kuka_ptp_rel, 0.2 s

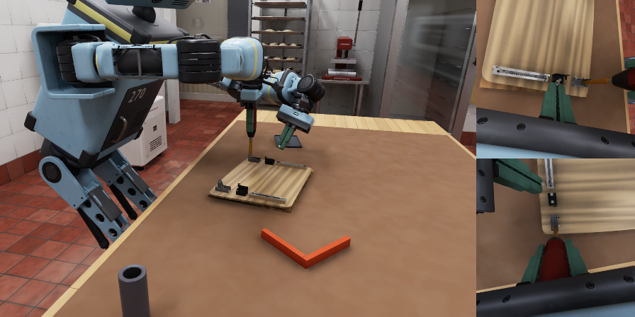R joints 123 13 -93 97 93 -87 84, 468 2 132, 1 0 -100, -1 -100 0, 30. L joints 96 8 -55 55 89 -98 -58, 566 16 74, -37 -45 -81, -93 25 28, 2. Torso joints 366. Base. Camera 662 -1072 426, -20 92 -35, 98 22 2

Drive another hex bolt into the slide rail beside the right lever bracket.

R: PTP_REL {A1 0.26, A2 0.05, A3 0.27, A4 0.07, A5 0.27, A6 -0.29, A7 0.01}
R: GRIP(0.3)
L: PTP_REL {A1 0.60, A2 -2.79, A3 0.26, A4 -3.62, A5 0.18, A6 0.48, A7 -8.64}
L: GRIP(0.3)
